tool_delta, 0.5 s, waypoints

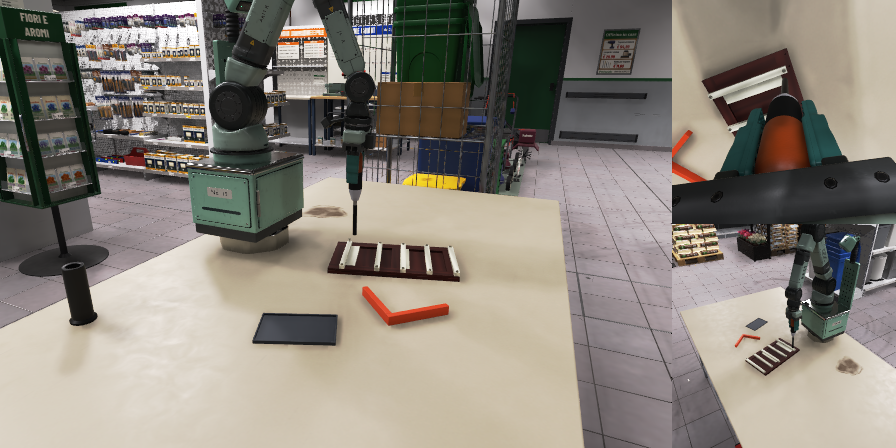R 49 247 1120, -4 100 2, 30 -1 95, 36. Camera 450, 0 32 95, 100 0 0

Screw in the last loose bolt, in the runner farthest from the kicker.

R508499501500500500465
